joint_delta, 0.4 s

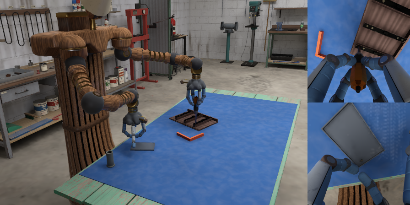R joints 41 79 -119 138 61 -80 -110, 384 -97 51, 0 0 -100, -85 -53 0, 6, tips 0 -13 163, 144 0 160, 0 13 163, -146 0 157. L joints 63 77 -88 112 79 -95 3, 633 324 185, 2 -3 -100, -70 71 -4, 24, tips 0 21 179, 21 0 178, 0 -23 179, -21 0 178. Torso joints 311. Base. Camera 1338 -1448 866, -48 81 -33, 87 50 -3

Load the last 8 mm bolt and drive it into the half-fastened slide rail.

R500500500500500500500499t500500500i503500497m500500500r500500500 L501497497499496502499485t503473483i471500482m499539473r529499482 B500500500
